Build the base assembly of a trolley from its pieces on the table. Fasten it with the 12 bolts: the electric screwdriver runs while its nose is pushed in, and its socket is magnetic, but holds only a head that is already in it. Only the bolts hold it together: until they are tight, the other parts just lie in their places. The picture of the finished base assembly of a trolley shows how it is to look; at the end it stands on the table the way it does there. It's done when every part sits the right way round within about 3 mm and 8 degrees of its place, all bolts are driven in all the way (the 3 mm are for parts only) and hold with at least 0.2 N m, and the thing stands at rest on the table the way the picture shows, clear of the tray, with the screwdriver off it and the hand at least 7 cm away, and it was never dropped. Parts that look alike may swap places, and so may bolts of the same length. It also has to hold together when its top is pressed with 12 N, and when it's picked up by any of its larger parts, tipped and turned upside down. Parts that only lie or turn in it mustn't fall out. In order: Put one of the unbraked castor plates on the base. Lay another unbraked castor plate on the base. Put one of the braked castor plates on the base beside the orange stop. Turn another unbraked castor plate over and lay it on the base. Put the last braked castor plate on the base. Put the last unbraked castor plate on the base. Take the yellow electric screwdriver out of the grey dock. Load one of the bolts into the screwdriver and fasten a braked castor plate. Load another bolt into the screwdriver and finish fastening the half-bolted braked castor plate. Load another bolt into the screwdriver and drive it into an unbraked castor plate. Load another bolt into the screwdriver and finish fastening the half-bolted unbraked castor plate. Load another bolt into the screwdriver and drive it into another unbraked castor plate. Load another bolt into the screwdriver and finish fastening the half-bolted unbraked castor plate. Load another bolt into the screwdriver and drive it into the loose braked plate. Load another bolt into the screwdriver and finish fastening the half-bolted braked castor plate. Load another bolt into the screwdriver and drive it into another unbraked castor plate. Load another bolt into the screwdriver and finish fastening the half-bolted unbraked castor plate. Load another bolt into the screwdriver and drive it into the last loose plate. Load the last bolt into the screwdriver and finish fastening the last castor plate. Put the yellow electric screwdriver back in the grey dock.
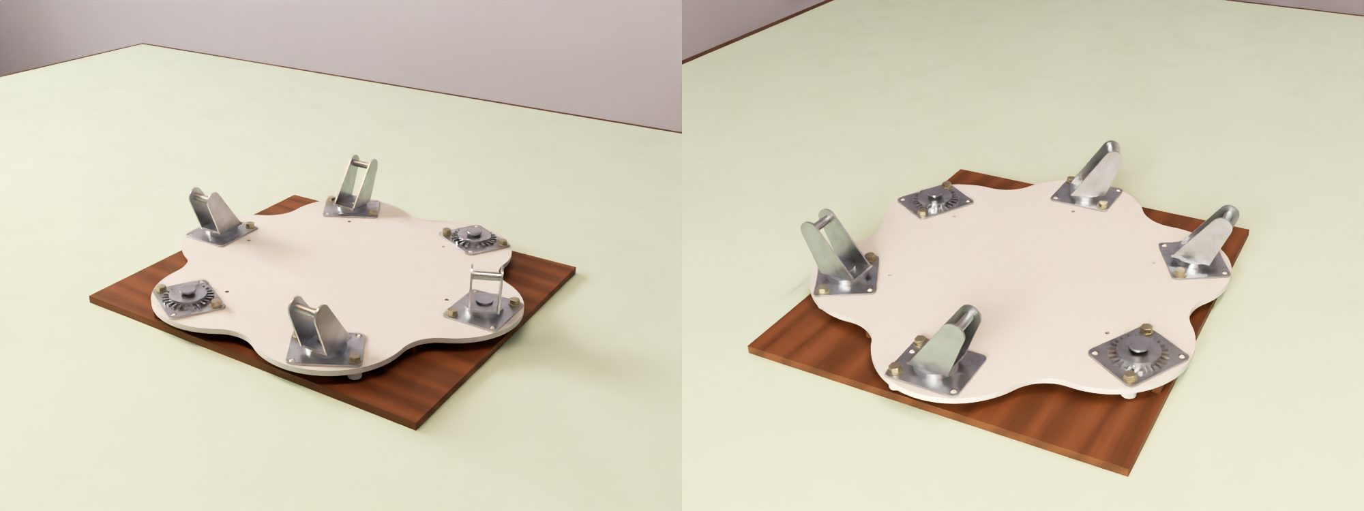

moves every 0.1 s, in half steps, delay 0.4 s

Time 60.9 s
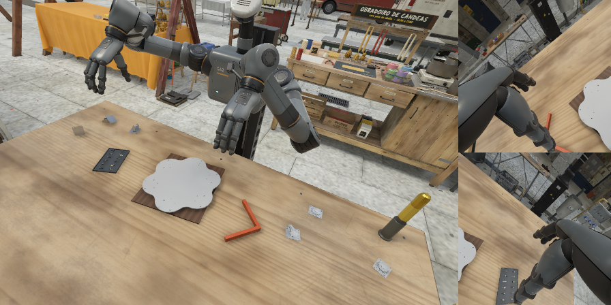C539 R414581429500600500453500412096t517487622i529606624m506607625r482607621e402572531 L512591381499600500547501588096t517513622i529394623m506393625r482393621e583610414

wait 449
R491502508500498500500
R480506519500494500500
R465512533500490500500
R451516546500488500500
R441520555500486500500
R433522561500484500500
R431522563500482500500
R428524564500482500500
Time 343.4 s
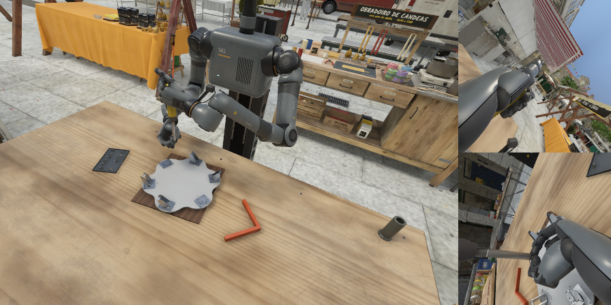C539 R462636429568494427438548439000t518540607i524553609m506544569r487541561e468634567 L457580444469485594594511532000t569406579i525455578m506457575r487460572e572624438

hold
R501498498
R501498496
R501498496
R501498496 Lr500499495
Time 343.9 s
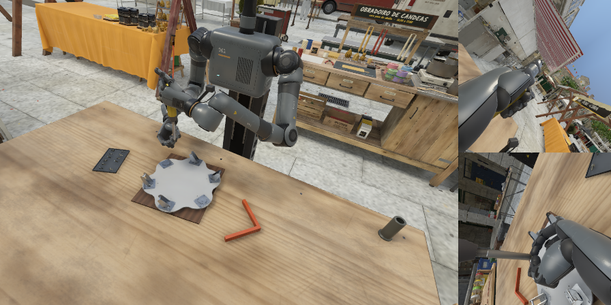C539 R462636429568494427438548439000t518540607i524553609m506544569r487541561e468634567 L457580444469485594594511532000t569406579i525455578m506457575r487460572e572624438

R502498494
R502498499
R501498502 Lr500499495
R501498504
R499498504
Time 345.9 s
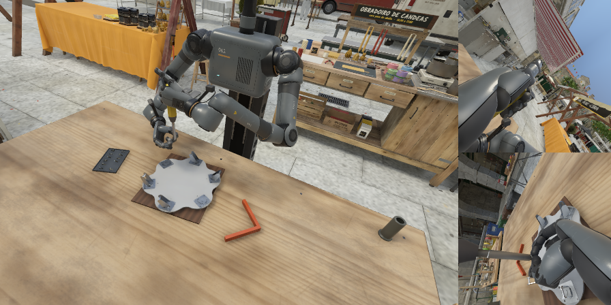C539 R462636429590494457464547419000t517540607i524553609m506544569r487541561e433623561 L456580444469485594594511532000t569406579i525455578m506458575r487461571e572624438

R501498498499480502500
R501498498499480502500
R498498499500478500500
R498500499500478500500
R501500498500480500500
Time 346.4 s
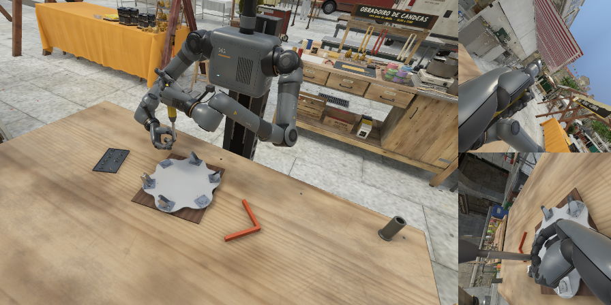C539 R462636429597494475481547414000t517540607i524553609m506544569r487541561e429623554 L456580444469485594594511532000t569406579i525455578m506458575r487461571e572624438

R501500498500480500500
R500500500499480502500
R500500500499480502500
R501500498500480500500
R501500498500480500500
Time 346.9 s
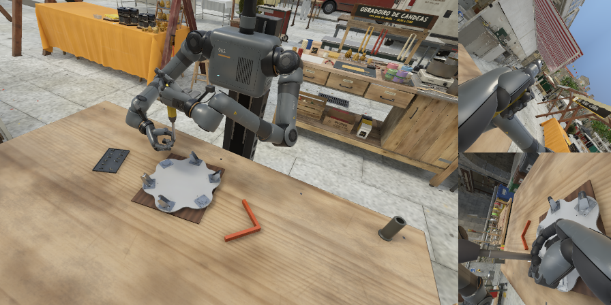C539 R462636429600494495499547412000t517540607i524553609m506544569r487541561e427623545 L456580444469485594594511532000t569406579i525455578m506458575r487461571e572624438

R501500498500480500500t501503499
R501498498498478499500
R501500498498478499500
R500500500500486500500
R500498500
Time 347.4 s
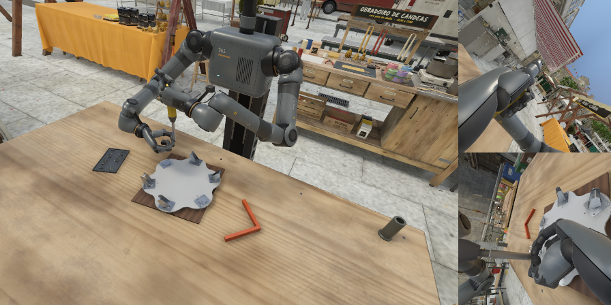C539 R462636430599494514515546413000t518540607i524553609m506544569r487541561e425622535 L456580444469485594594511532000t569406579i525455578m506458575r487461571e572624438

R500498500499498502500
hold
hold
R500502500
R501506502
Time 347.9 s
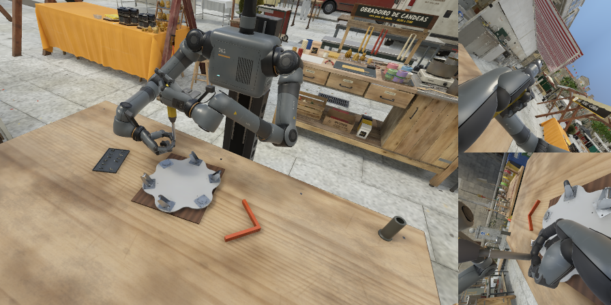C539 R462636430596494527527546415000t518540607i524553609m506544569r487541561e424620527 L457580444469485594594511532000t569406579i525455578m506458575r487461571e572624438

R501508502
R499510502 Lr500499495
R500510500
R502510501
R502506501t500504498i500497498m500500499
R502504501t500504498i500496498r500501499
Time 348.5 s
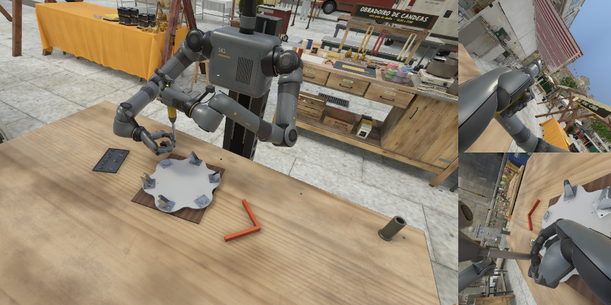C539 R462637430596494527527545415000t518540607i524553609m506544569r487541561e424620526 L456581444469485594594511532000t569406579i525455578m506458575r487461571e572624438

Rt500504498m500501498r500501498
R500498500t501505498i500495498m500501498
Ri500495497m500500498r500500498
Rt501506497i499494497m500500498r500501498
Rt501506497m500500498
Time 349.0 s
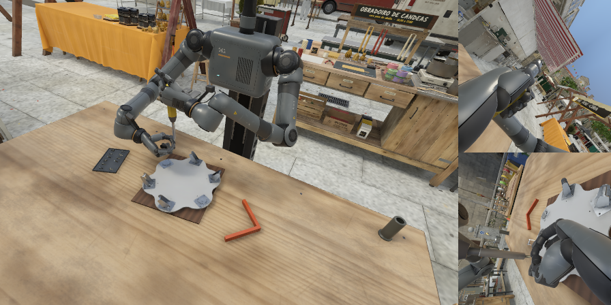C539 R462639430596494527527546415000t518542606i524551608m506544568r487541561e425621526 L457580444469485594594511532000t569406579i525455578m506458575r487461571e572624438

Rm500501498
Rt502507497r500500499
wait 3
Rt501506497
L500498500500500500500
Rr500500501
hold
Rm500499501 L501498502
hold
hold
